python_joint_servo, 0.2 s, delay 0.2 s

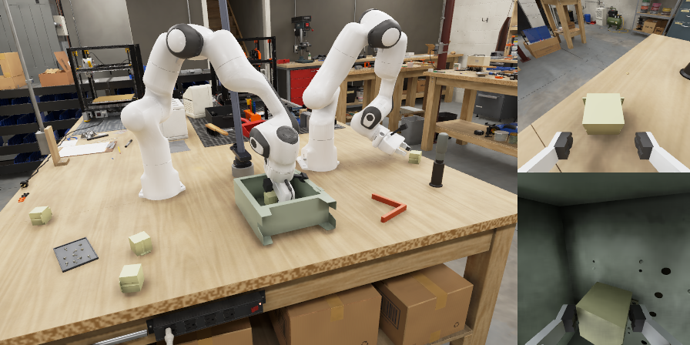R joints 59 29 -11 124 32 50 -69, 357 33 47, -42 0 -91, 90 4 -42, 55. L joints -44 29 -42 159 133 78 13, 158 741 50, 69 57 -44, 63 -77 0, 68. Camera 1413 -333 582, -89 26 -37, 30 95 -5
right.servo_j([1.028, 0.511, -0.184, 2.159, 0.553, 0.865, -1.201])
right.gripper.move(0.055)
left.servo_j([-0.761, 0.500, -0.741, 2.776, 2.313, 1.364, 0.235])
left.gripper.move(0.068)

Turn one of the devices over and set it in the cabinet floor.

right.servo_j([1.028, 0.514, -0.182, 2.160, 0.556, 0.858, -1.202])
right.gripper.move(0.050)
left.servo_j([-0.761, 0.500, -0.741, 2.776, 2.314, 1.364, 0.233])
